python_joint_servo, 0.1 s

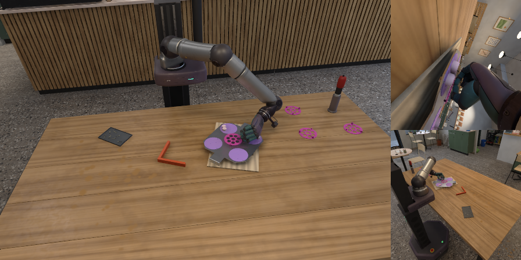R joints -38 82 31 61 89 -101 -109, 500 281 43, -6 -90 -44, 100 -6 0, 0, tips 18 38 106, 19 52 108, 7 43 72, -10 40 64, -21 40 58. Torso joints 680. Base. Camera 1452 13 877, -78 5 -62, 10 99 -4
arm.servo_j([-0.669, 1.425, 0.533, 1.066, 1.556, -1.764, -1.906])
arm.gripper.move(0.000)
arm.move_thumb(0.018, 0.038, 0.106)
arm.move_index(0.019, 0.052, 0.108)
arm.move_middle(0.007, 0.043, 0.072)
arm.move_ring(-0.010, 0.040, 0.064)
arm.move_little(-0.021, 0.040, 0.058)
torso.move(0.680)
base.move(0.000, 0.000, 0.000)

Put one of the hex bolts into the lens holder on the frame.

arm.gripper.move(0.007)
arm.move_thumb(0.018, 0.030, 0.107)
arm.move_index(0.018, 0.063, 0.108)
